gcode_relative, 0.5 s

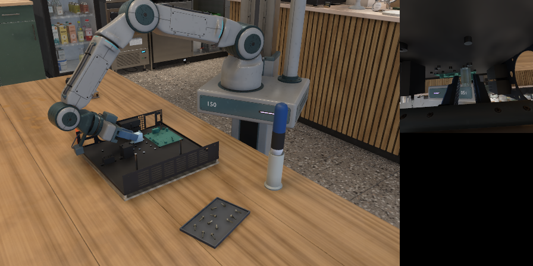R 419 -239 806, -75 42 -51, -49 -87 0, 23. Base. Camera 1267 364 1304, -83 -36 -43, -40 92 0

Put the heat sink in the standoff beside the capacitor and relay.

G91 G1 X-1.5 Y-2.9 Z21.6 A-0.3 B-0.4 C0.0 S28.2
